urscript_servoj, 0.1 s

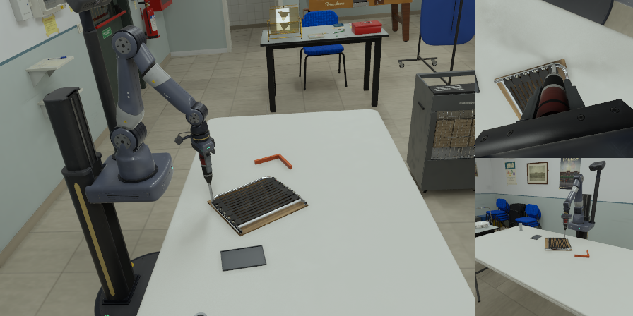R joints 7 19 120 0 41 -42, 354 -32 186, 2 0 -100, -58 82 -1, 37. Torso joints 531. Base. Camera 680 -1421 986, -13 87 -48, 99 9 -10
servoj([0.1141, 0.3241, 2.0865, 0.0077, 0.7073, -0.7330])
rq_move(169)
set_torso([0.531])
set_base([0.000, 0.000, 0.0000])

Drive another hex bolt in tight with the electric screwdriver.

servoj([0.1089, 0.3368, 2.0654, 0.0027, 0.7336, -0.7241])
rq_move(254)
